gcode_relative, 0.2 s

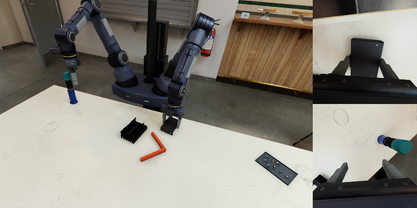R 403 -278 971, 0 -1 -100, -71 -70 0, 92. L 351 276 795, 0 0 -100, 19 98 0, 76. Base. Camera 1065 396 1420, -78 -24 -57, -33 94 6

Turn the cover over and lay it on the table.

T2 G91 G1 X0.1 Y-0.1 Z-3.7 A0.0 B0.0 C0.0 S68.5
